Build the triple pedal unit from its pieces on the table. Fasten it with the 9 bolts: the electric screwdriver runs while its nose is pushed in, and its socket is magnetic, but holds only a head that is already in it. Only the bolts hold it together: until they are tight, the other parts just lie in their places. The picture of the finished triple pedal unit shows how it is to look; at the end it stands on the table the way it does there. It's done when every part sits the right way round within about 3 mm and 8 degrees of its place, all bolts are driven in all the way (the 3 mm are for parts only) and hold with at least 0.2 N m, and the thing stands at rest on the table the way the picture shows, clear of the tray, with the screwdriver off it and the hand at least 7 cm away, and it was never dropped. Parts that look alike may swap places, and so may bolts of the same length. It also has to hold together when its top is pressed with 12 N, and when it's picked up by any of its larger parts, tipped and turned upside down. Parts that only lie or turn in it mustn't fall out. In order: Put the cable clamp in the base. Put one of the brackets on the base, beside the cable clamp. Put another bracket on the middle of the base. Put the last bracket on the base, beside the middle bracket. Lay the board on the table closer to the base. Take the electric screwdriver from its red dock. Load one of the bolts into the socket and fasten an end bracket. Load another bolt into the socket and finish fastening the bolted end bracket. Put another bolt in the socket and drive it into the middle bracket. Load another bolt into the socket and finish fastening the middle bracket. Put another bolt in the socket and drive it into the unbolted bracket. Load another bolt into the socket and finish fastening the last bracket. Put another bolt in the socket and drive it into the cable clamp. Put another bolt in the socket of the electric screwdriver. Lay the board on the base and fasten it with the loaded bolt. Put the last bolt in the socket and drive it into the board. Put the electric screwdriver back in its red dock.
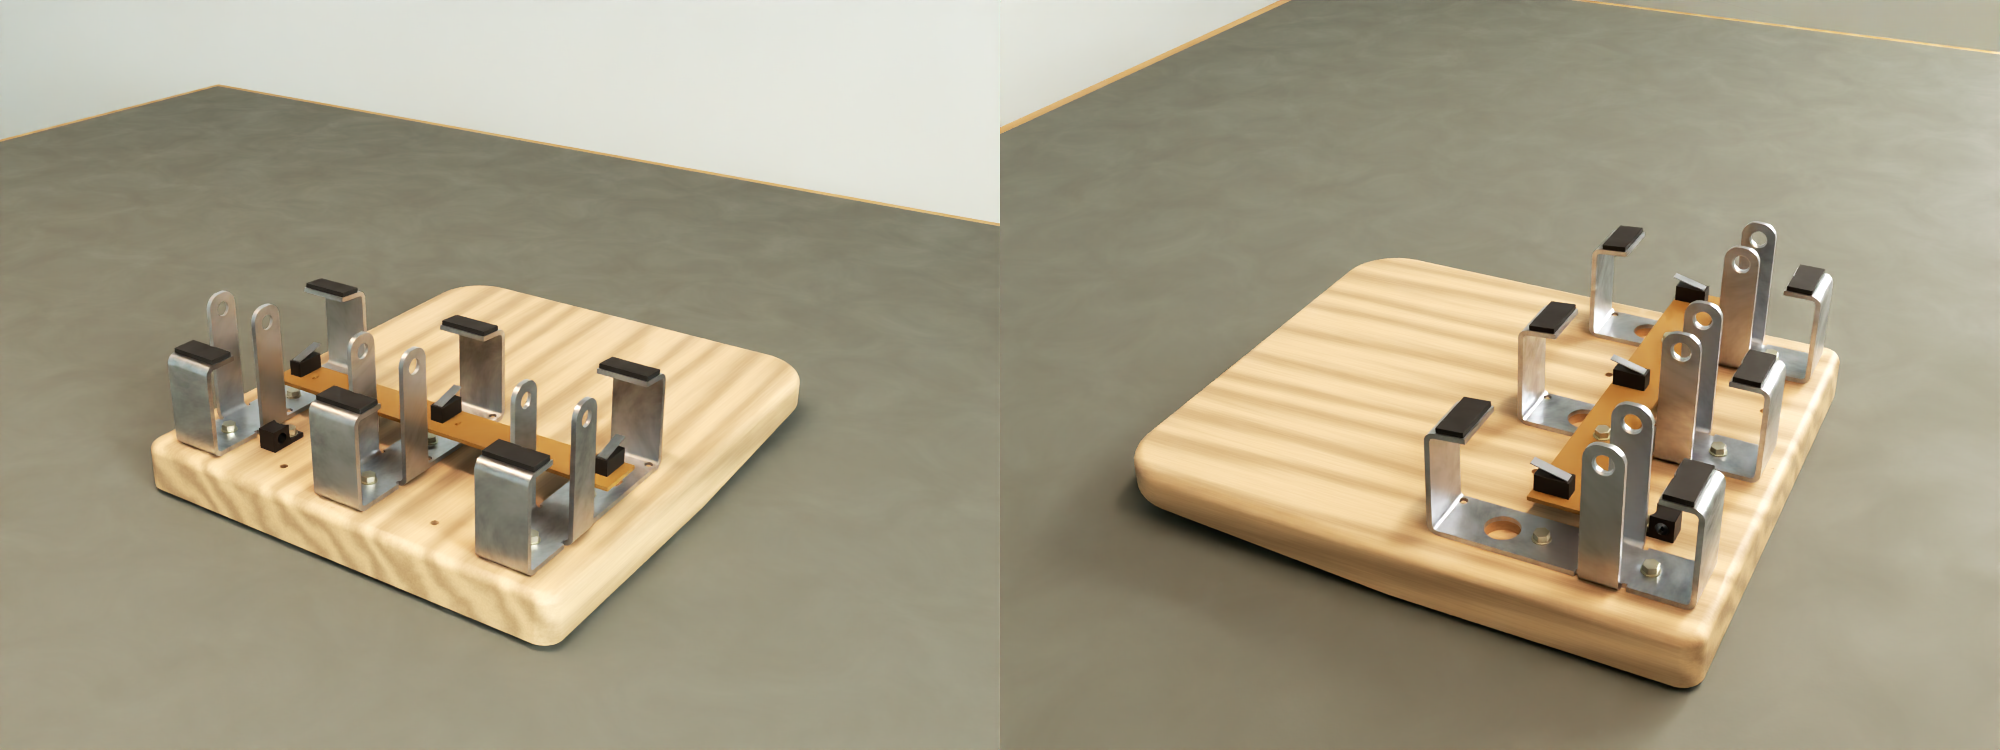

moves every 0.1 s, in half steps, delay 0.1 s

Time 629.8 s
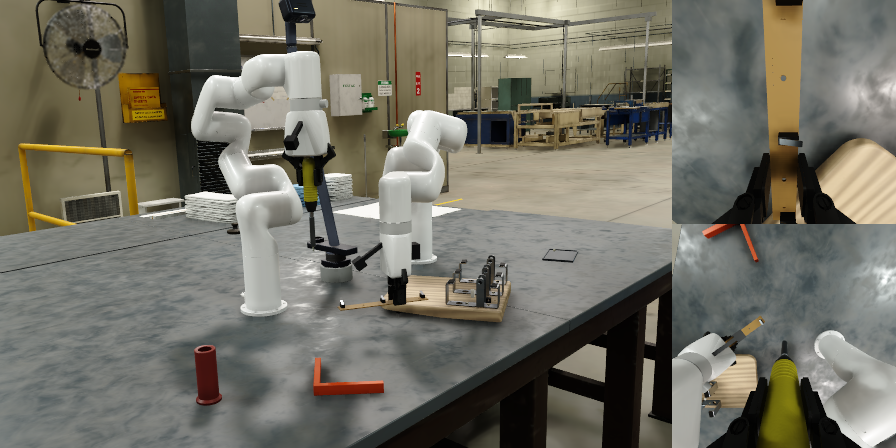C511 R480547613500600499406501535033e421517694 L531617608500600499473501596026e564525703

L561444562503466501500
L566448564503464501500
L570456562503462501500
L577468568503460501500
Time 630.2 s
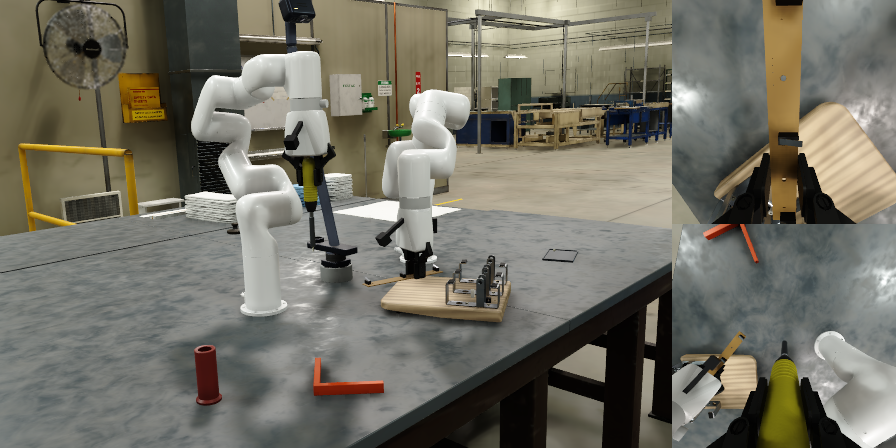C511 R480547613500600498406501535033e420517695 L544606621499600499449500586026e568511717

L575472569500460500500
L573482570500460500500
L575492569500460500500
L580502571501460502500
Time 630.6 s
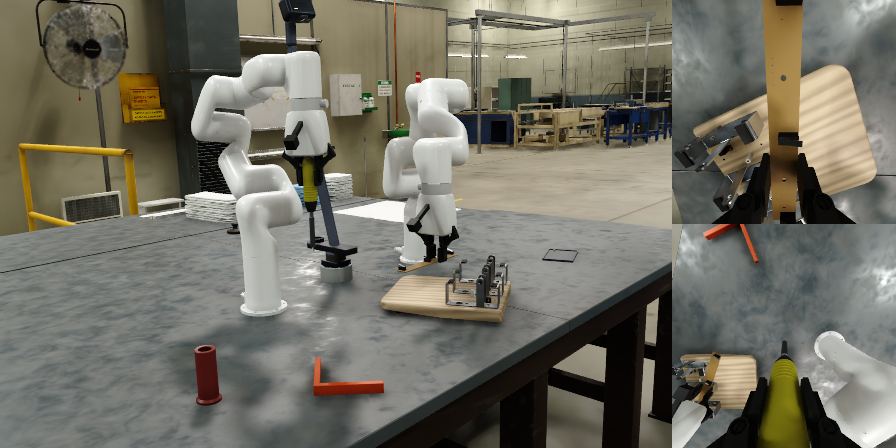C511 R480547613500600498406501535033e420517695 L559601636499600499426500568026e568501734

L576508566501460502500
L571518564500462500500
L560524558502468499500
L546522544500476500500
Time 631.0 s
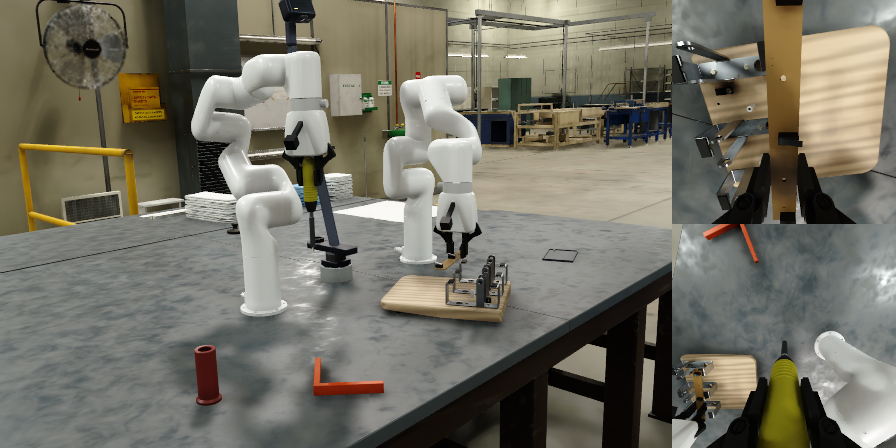C511 R480547613500600498406501535033e420517695 L575604650499600499411500545026e565498745

L531516529500484500500
L516508513
hold
hold
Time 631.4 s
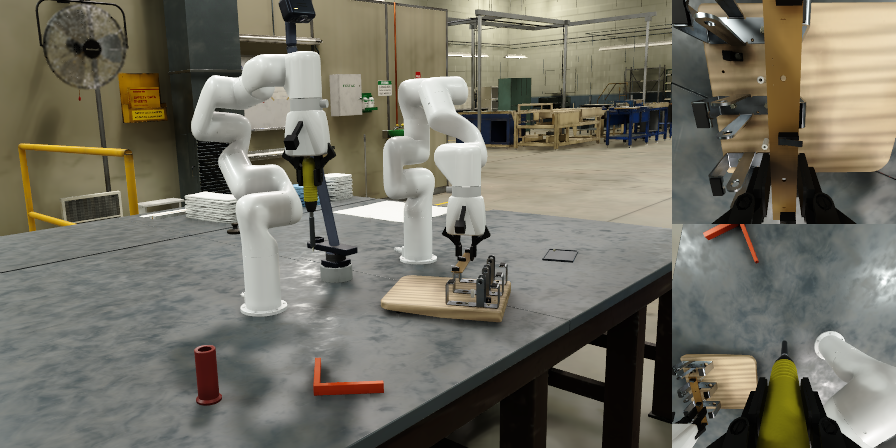C511 R480547613500600498406501535033e420517695 L581607655499600499407500536026e565497749

hold
L498500501
hold
hold
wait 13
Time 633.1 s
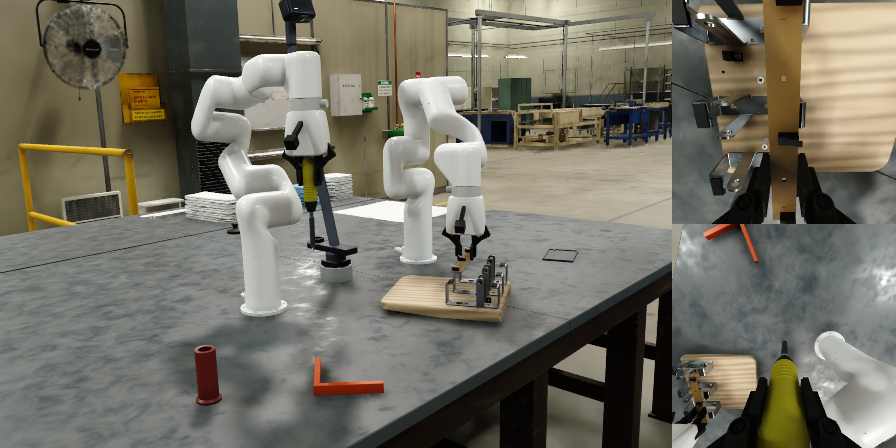C511 R480547613500600498406501535033e420517695 L581606655499600499407500536026e565497749

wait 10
L502500499
L507500497
L517502493
L529508491
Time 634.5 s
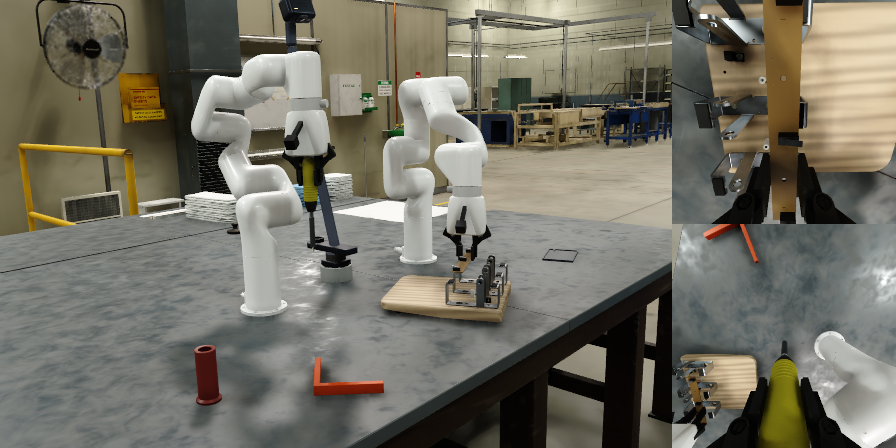C511 R480547613500600498406501535033e420517695 L582607655499600499407500536026e565497748

L534516488
L527528491
L513540495
L506546500
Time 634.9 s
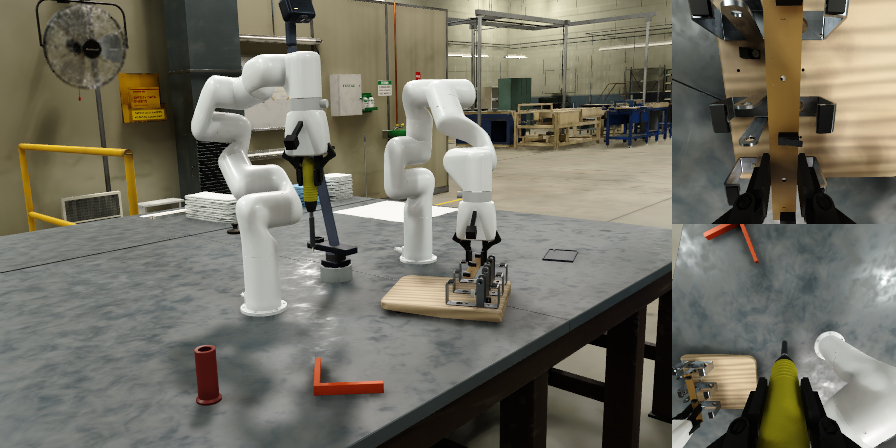C511 R480547613500600498406501535033e420517695 L587611653499600499407499536026e568498744

L505542502
L503532501
L497522499
L497512497
